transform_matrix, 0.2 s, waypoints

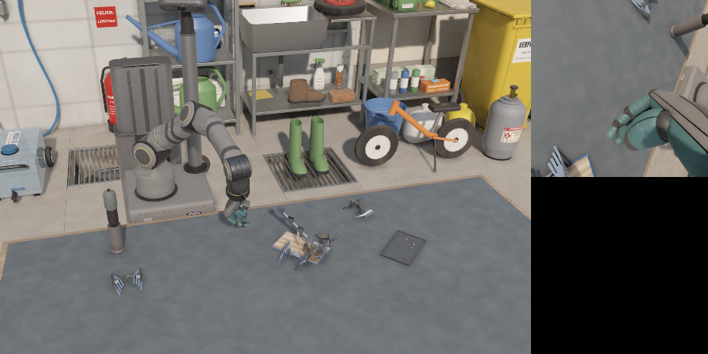R 481 226 901, 0 60 -80, -42 -73 -54, 0, tips 12 51 95, 17 35 99, 4 35 98. Base. Camera 1739 -74 1843, -82 23 -52, 26 96 1
matrix: 0.908 -0.420 -0.003 0.481 -0.335 -0.729 0.596 0.226 -0.253 -0.540 -0.803 0.901; gripper: 0.000; thumb: 0.012 0.051 0.095; index: 0.017 0.035 0.099; middle: 0.004 0.035 0.098
base: 0.000 0.000 0.000

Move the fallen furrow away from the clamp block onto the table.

matrix: 0.796 -0.605 0.013 0.472 -0.490 -0.631 0.602 0.214 -0.356 -0.486 -0.799 0.888; gripper: 0.013; thumb: 0.013 0.027 0.105; index: 0.018 0.052 0.106; middle: 0.003 0.052 0.106
